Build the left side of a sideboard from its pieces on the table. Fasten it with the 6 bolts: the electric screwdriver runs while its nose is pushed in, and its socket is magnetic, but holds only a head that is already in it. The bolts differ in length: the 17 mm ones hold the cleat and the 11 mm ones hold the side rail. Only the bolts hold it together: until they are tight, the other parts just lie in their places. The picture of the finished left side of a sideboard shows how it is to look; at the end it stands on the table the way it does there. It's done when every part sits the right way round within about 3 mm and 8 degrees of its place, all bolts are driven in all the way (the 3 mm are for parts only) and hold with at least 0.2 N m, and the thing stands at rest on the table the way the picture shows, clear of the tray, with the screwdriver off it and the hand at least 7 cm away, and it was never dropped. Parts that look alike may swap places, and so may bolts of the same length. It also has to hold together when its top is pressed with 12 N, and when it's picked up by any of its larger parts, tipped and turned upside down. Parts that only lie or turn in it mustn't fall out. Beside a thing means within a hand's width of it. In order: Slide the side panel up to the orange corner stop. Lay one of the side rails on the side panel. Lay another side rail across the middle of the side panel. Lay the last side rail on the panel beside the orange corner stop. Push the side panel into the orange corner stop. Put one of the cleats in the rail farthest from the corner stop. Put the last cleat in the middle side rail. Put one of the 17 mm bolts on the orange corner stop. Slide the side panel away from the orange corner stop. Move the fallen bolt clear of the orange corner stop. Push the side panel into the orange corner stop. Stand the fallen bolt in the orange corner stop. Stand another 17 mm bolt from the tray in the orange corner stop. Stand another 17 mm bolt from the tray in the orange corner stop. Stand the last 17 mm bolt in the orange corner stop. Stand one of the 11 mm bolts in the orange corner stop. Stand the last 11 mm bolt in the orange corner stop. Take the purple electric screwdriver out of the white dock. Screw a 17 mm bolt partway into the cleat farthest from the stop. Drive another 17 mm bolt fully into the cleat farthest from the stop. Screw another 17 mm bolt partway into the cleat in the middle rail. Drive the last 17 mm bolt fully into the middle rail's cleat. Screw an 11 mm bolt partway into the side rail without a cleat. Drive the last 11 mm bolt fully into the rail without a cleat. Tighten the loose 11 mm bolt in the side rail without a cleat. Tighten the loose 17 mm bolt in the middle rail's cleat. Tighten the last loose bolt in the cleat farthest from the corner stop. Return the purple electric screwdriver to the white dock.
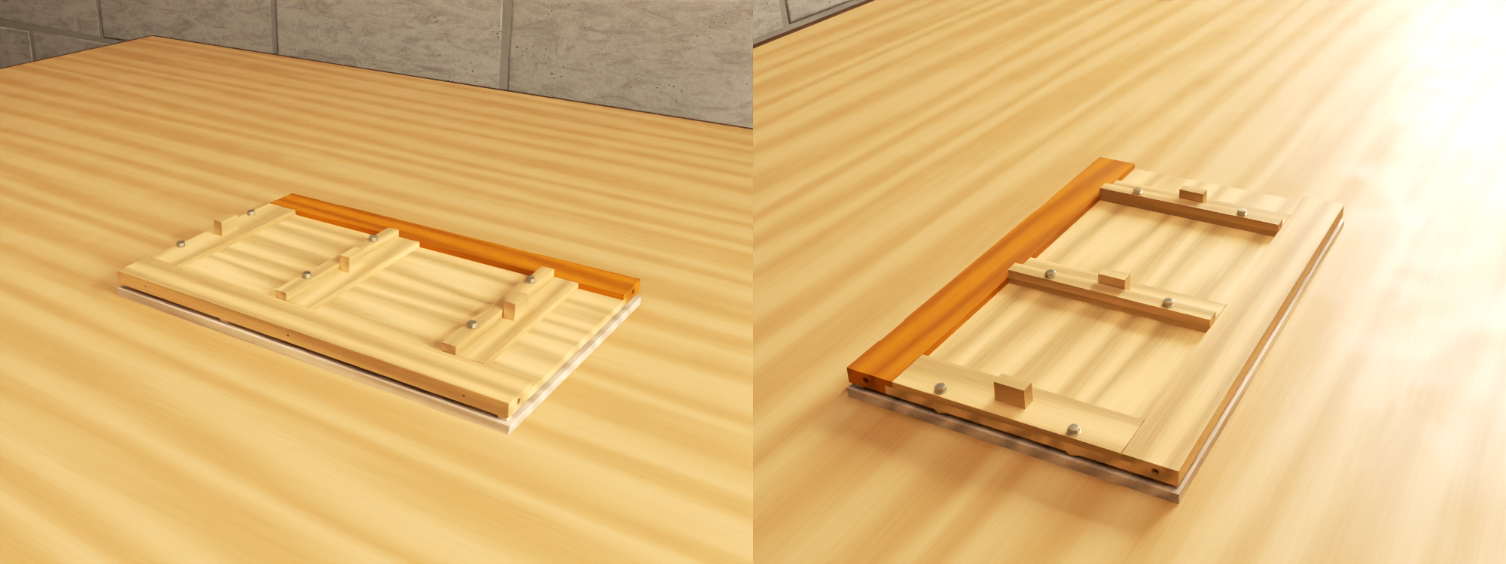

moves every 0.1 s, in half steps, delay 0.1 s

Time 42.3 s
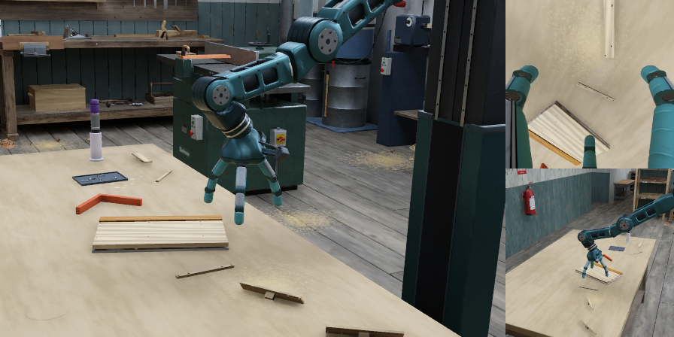C515 R496608587500600500411500454148t500416653i573542653m427542653e532525613

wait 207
R500500502 B500500497
R496500506500502500500 B500500490
R489500517500504500500 B500500480
R481500529500506500500 B500500470
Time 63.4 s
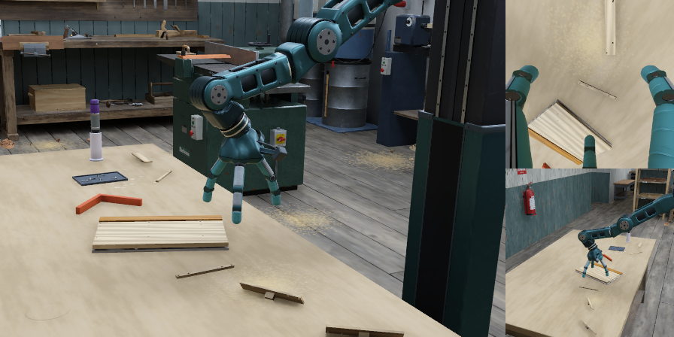C515 R495608590500600500410500457148t500416653i573542653m427542653e531525614

R478500537500508500500 B500500461
R480500537500510500500 B500500452
R484500535500510500500 B500500445
R488500535500508500500 B500500438
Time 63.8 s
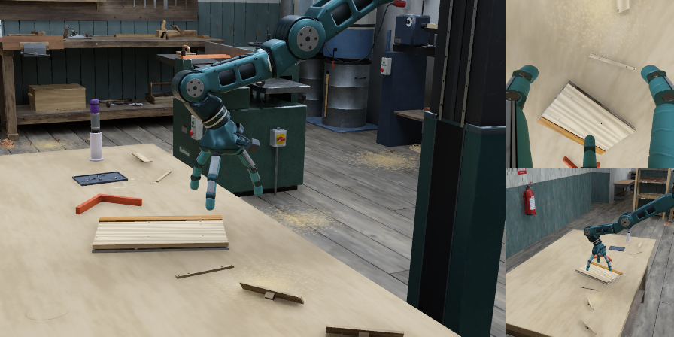C515 R483608611500600500403500474148t500416653i573542653m427542653e525525626

R490500533500506500500 B500500432
R491500530500506500500 B500500426
R493498526500506500500 B500500422
R497500522500504500500 B500500419
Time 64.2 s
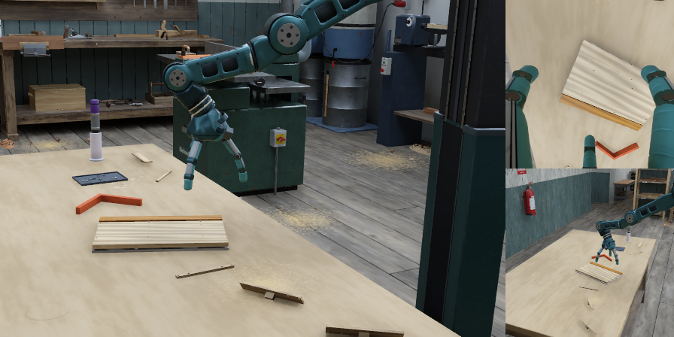C515 R475608645500600500400500499148t500416653i573542653m427542653e518524648

R499500516500504500500 B500500417
R503500512 B500500416
R502500508500502500500 B500500415
R502500506 B500500416
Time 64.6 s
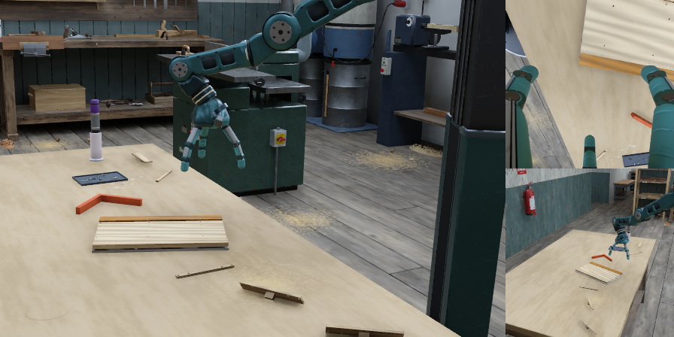C515 R475608681500600500403500525148t500416653i573542653m427542653e518524672

R498498500 B500500419
R498500494 B500500422
R495500488500498500500 B500500426
R495500484500496500500 B500500432
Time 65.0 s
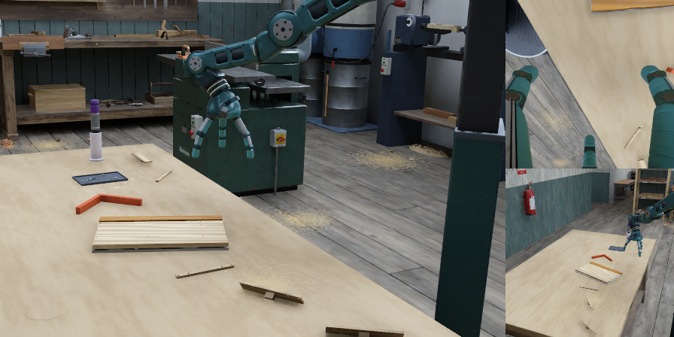C515 R483608711500600500412500547148t500416653i573542653m427542653e523524693

R491500478500494500500 B500500440
R489500475500494500500 B500500446
R487498473500494500500 B500500453
R487500473500494500500 B500500462
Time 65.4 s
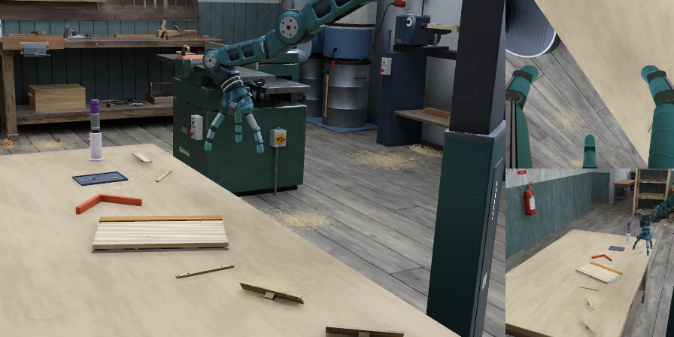C515 R491608728500600500419500559148t500416653i573542653m427542653e529523706

R482500469500492500500 B500500472
R480500465500492500500 B500500481
R478500463502492500500 B500500491
R480500465502492500500 B506500498
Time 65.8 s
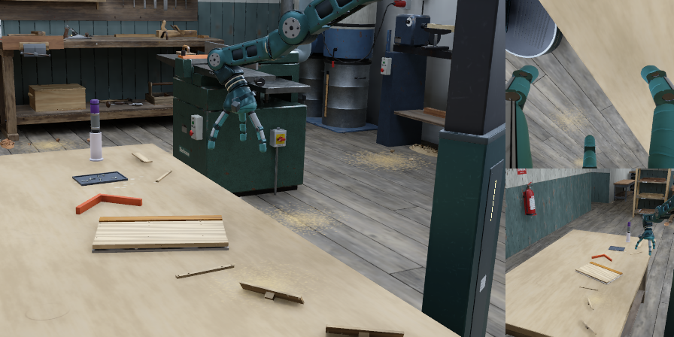C515 R493608730500600500420500560148t500416653i573542653m427542653e531524710

R482500469500492500500 B520500501
R487502481498494500500 B536500500
R486504495 B546500500
R488508505 B547500500
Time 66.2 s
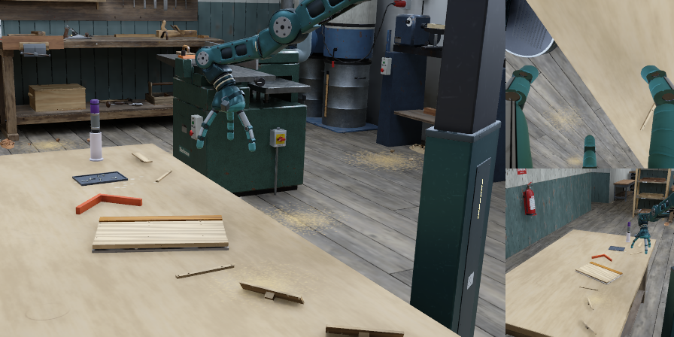C515 R483607729499600500417499556148t500416653i573542653m427542653e523524710

B541500500
B527500500
R510492492 B511500503
R507490484502498502500 B500500512
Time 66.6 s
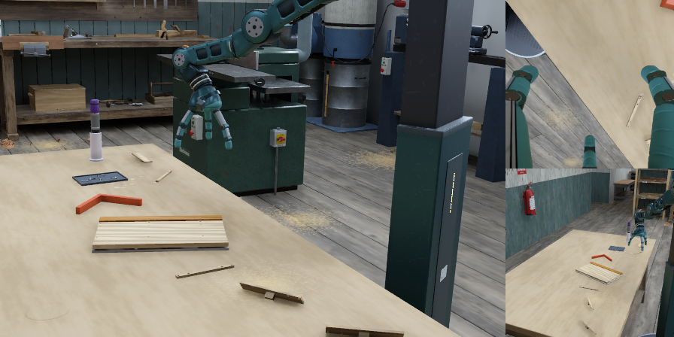C515 R468609739501600499417501556148t500416653i573542653m427542653e509524719

R498492468502494502500 B498500528
R482498455502490500500 B499500544
R469506445500486500500 B500500557
R469506447500486500500 B500500566
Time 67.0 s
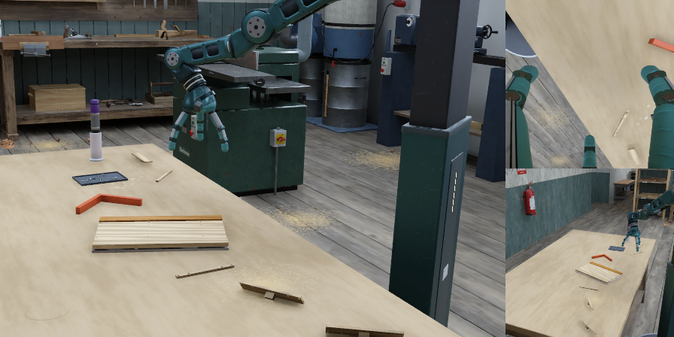C515 R463607720500600501410499544148t500416653i573542653m427542653e505524710

R484502451500490500500 B500500573
R496496462500492500500 B500500574
R503496478 B500500570
R502498500500500500500 B500500562
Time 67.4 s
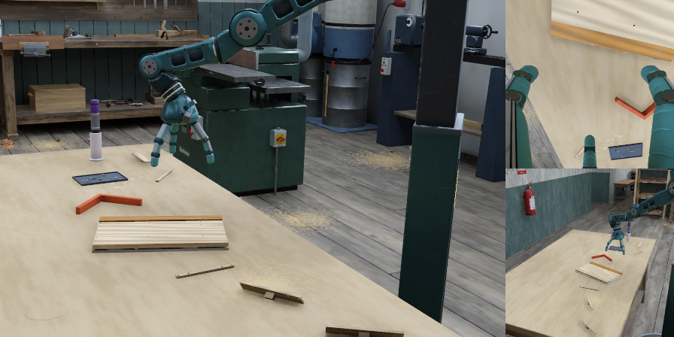C515 R454608683500600500401500517148t500416653i573542653m427542653e498523686

R499500522498504500500 B500500552
R498502540498508500500 B500500538
R499502552500510500500 B500500521
R499498562500514500500
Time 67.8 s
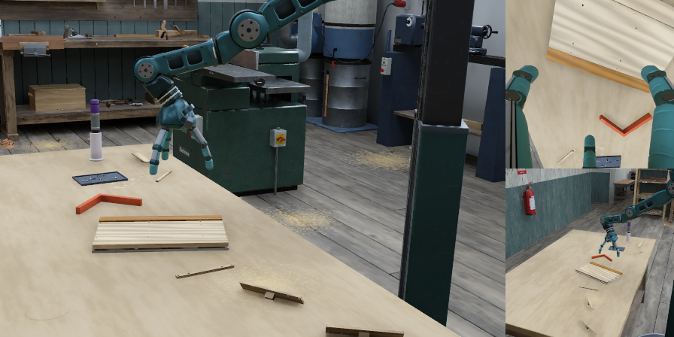C515 R454608669500600500400500507148t500416653i573542653m427542653e497524674

R501498560500514500500
R502500546500510500500
R501500526
R501500512500502500500
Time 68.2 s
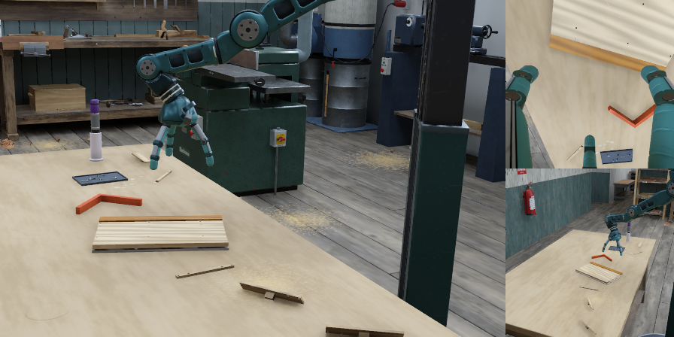C515 R454607680500600500401500515148t500416653i573542653m427542653e497524680

hold
hold
hold
hold
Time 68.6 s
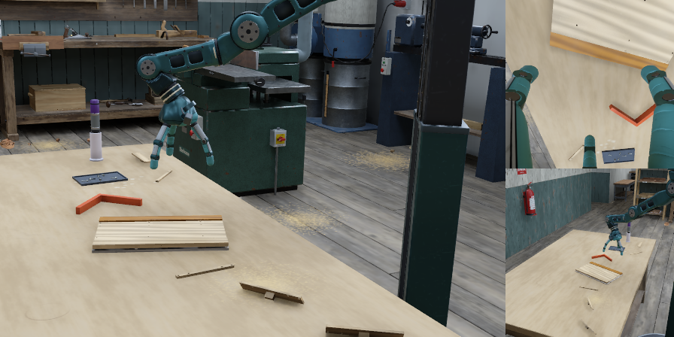C515 R454608681500600500401500515148t500416653i573542653m427542653e498525681

hold
hold
hold
R496500498500498502500
R490502495498496508500
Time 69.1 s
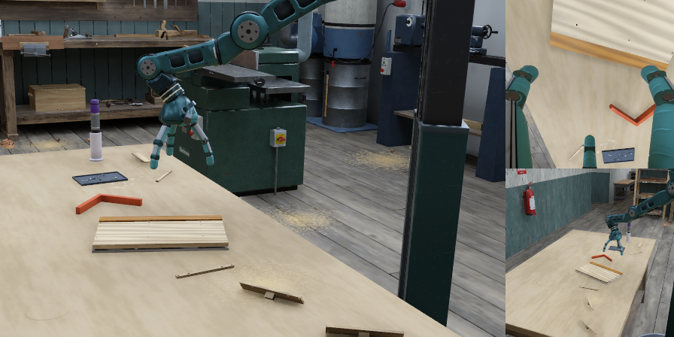C515 R454607681500600500401500515148t500416653i573542653m427542653e498525681

R479502489497492514500
R473502481493484520500
R469498472491476524500
R470496463489468527500
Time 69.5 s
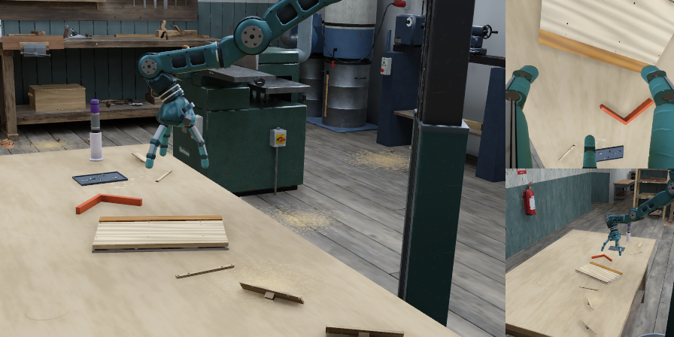C515 R450608678491600497401491509148t500416653i573542653m427542653e501529680

R476492455485460527500
R483490449485452525500
R497488444485446523500
R509488439487442521500
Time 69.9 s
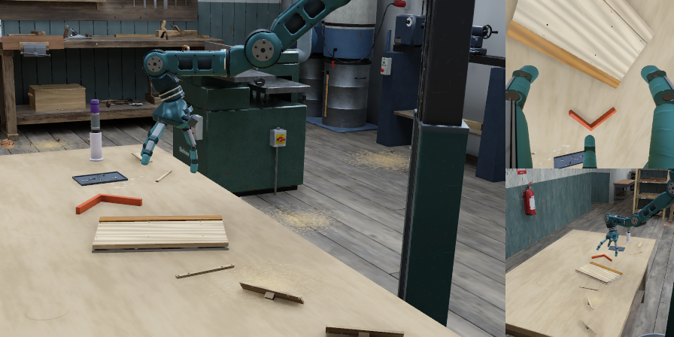C515 R444606669475595483405473483148t500416653i573542653m427542653e507536677

R521490437487436519500
R525492439489432519500
R529494442489432521500
R529498446491432522500
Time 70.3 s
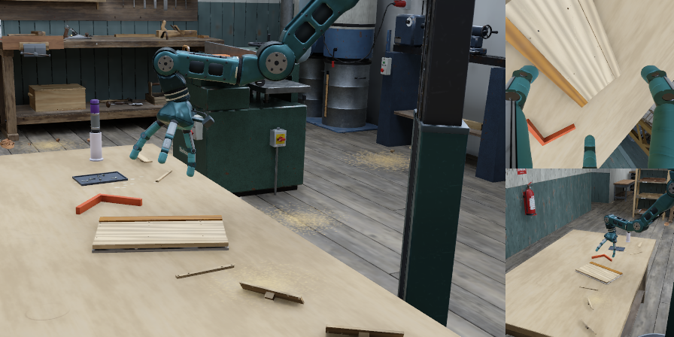C515 R448604655475589462427457447148t500416653i573542653m427542653e515543673

R532502450493432524500
R532506454497430524500
R536510460499430524500
R538512466501432524500
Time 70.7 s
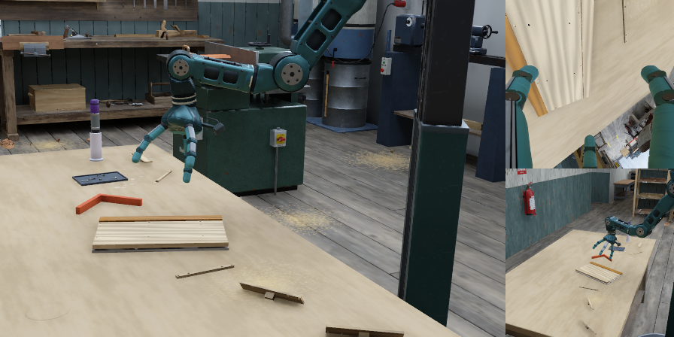C515 R455604644484584448469445423148t500416653i573542653m427542653e524549671

R543514472503432524500
R543518476507432524500
R543522484509432524500
R544524490511432523500
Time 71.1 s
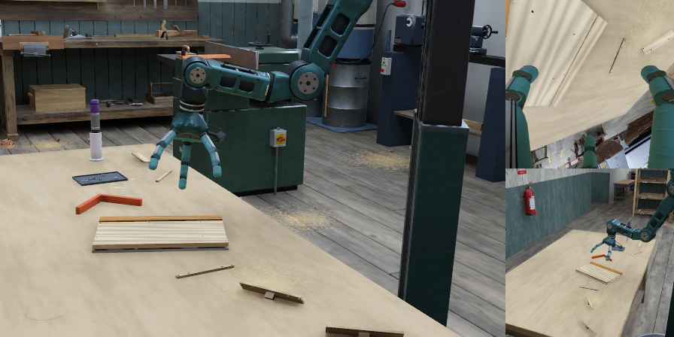C515 R463607638497583445519446418148t500416653i573542653m427542653e533554670

R542526496515432525500
R538528500517434525500
R534532506519436525500
R532532508521438525500
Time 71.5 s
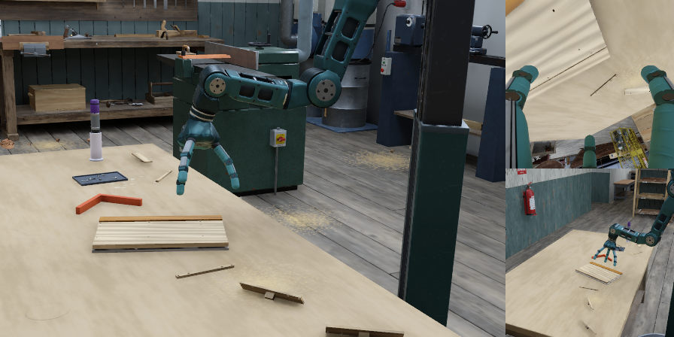C515 R472612637507589455565462434148t500416653i573542653m427542653e543558670

R529532513523440525500
R523530515523444525500
R517524515523448525500
R513518515523452523500
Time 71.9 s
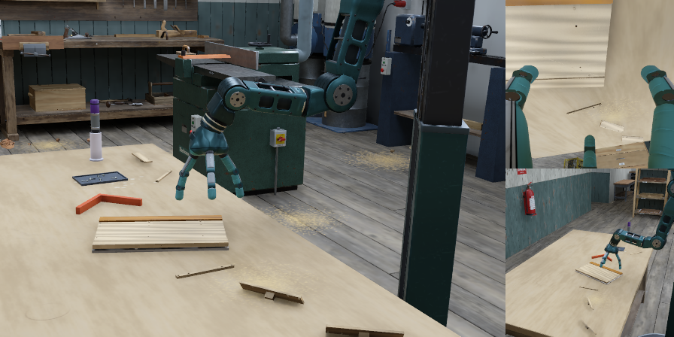C515 R478619640506596474593485465148t500416653i573542653m427542653e553561672

R511514515523458521500
R509514514521462521500
R507512514519468519500
R505510512515474515500
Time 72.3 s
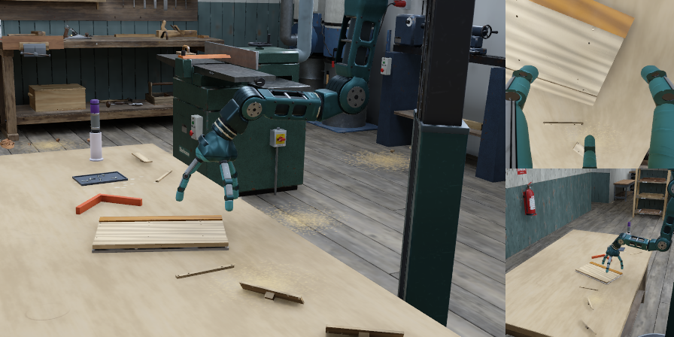C515 R480623644496599491600504496148t500416653i573542653m427542653e561562675

R502508508511482511500
R500506504506488506500
R500502502504494502500
hold
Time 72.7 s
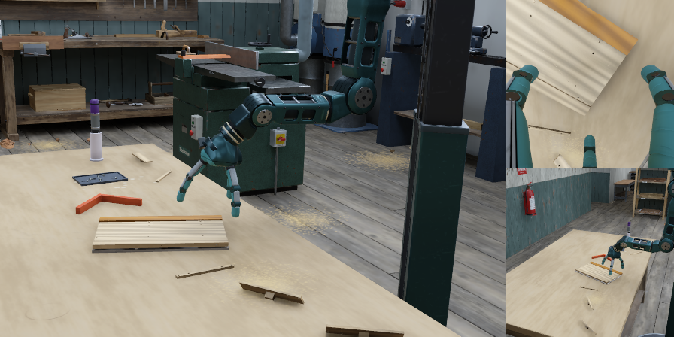C515 R481624646488599498599512511148t500416653i573542653m427542653e565562676

R500500500
hold
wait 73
R500502500
R500510500
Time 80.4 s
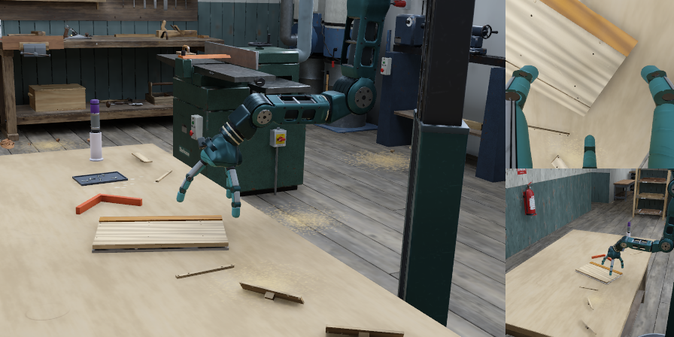C515 R481624646488599499599512512148t500416653i573542653m427542653e565562676

R500522500
R500540500498500502500
R502552500
R500556500
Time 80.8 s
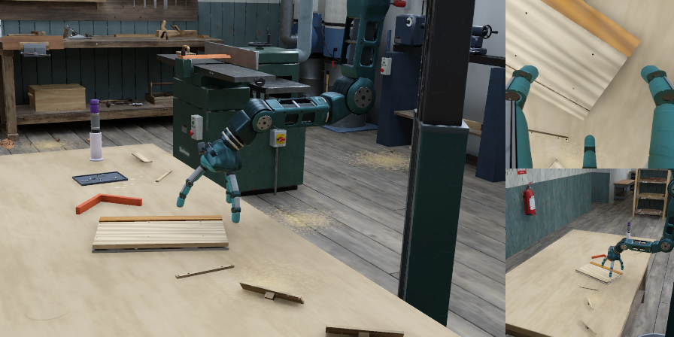C515 R481629646488599498598512512148t500416653i573542653m427542653e564562676

R498552498
R496542498
R490528498
R480514497500502500500
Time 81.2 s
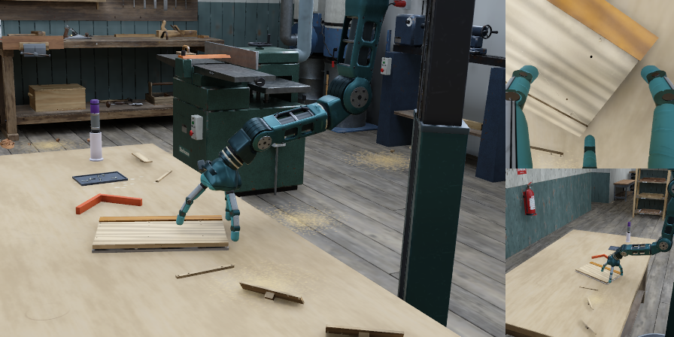C515 R480640645487599498598513512148t500416653i573542653m427542653e561562674

R470506493500506500500
R459500488500510500500
R447498483500512502500
R439498481500514502500
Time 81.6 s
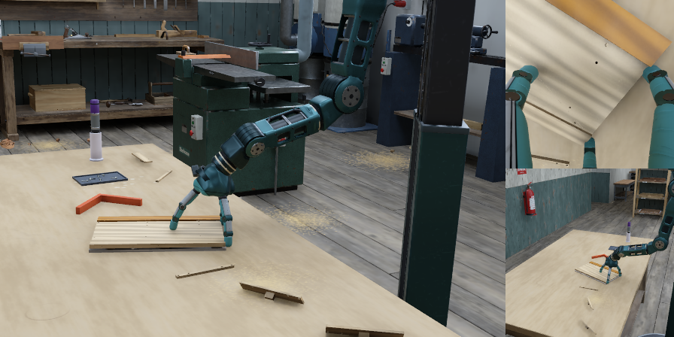C515 R475642644488599499599512509148t500416653i574543652m425543651e555561672

R437498481500514500500m503498502
R443496483500514500500i498499501m504498502
R451496486500512502500m505497502
R466496492500510502500m505497502
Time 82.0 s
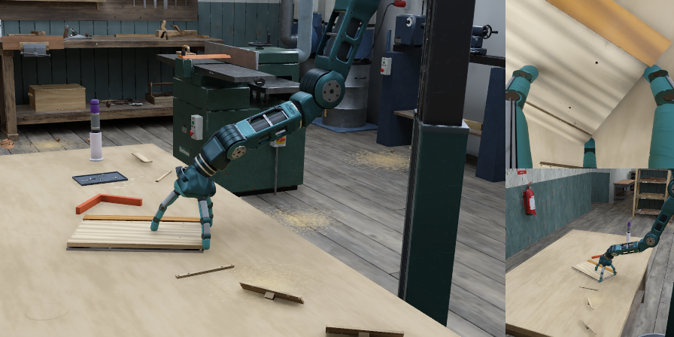C515 R464642641488599500599512499148t500416653i574543652m424544651e542557665

R478496495m506497502
R488498499i498499501
Ri498499501m505497502
Rm505497502
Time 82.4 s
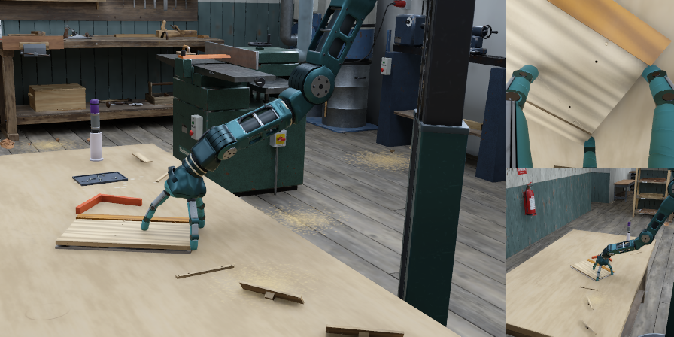C515 R460642639488599501599512496148t500416653i574542652m426543652e536554663

Ri498499501
hold
hold
hold
Ri498499500
hold
Rm506497503
hold
hold
hold
Rm505497502
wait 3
R496498500i500500501
hold
Rm505497501
hold
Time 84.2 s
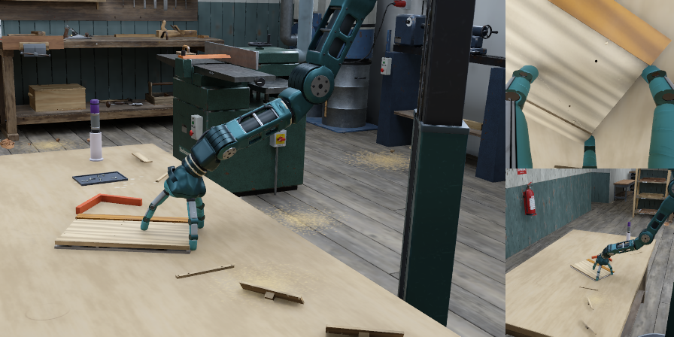C515 R459642639488599500599512496148t500416653i573542653m427542653e536554663

R500494500
R504488500m504498501
R506474502
R506464502i500500499m501499501
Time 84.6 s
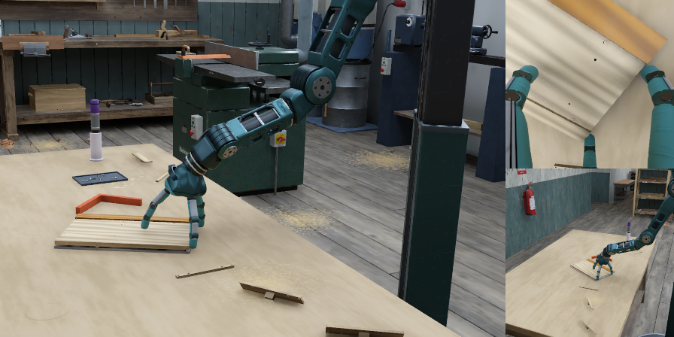C515 R460640639487599501599513495148t500416653i573542653m430540653e537555663

R504462500m499501500
R502468498m497502499
R500482498m497502499
hold
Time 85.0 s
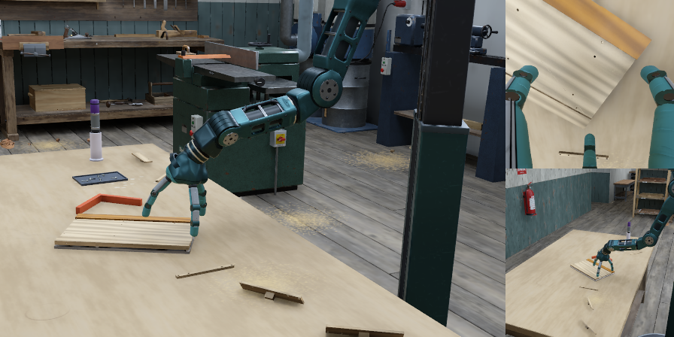C515 R460633639487599501599513495148t500416653i572542652m429541653e542557665

hold
hold
hold
hold
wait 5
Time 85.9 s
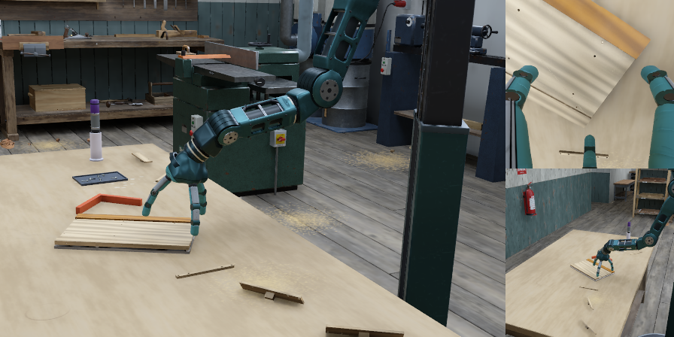C515 R461633639487599501599513495148t500416653i573542652m428542653e542557665

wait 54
R496494500500502500500
R490486500498504500500
R478470501498508500500
R462452504500510498500
R448436505500514496500
